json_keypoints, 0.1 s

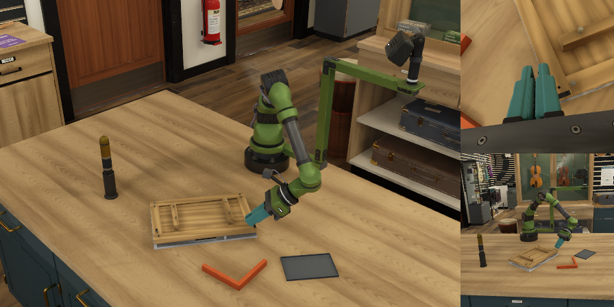R 371 266 76, 53 -54 -65, -72 -69 -2, 6. Camera 1329 1145 1051, -61 -61 -50, -71 70 0
{"arm": {"points": [306.8, 331.3, 154.4, 380.4, 275.5, 76.7, 361.6, 257.5, 76.2]}}

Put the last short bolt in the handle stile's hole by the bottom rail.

{"arm": {"points": [294.0, 319.3, 145.0, 365.2, 261.3, 67.1, 350.7, 247.5, 66.7]}}
